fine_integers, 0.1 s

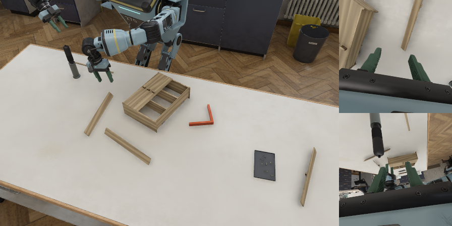R 520 -218 302, 0 71 -71, -100 0 0, 44. L 612 168 162, -7 18 -98, 29 -94 -19, 63. Base. Camera 1303 1066 1107, -54 -38 -75, -55 83 -2
52017,-21754,30228,-17588,17657,7297,4394,61246,16773,16196,-29155,-4433,553,6323,0,0,0

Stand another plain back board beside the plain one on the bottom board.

52019,-21771,30195,-17585,17654,7306,4394,62198,15164,12851,-29167,-4428,482,6323,-5,4,2
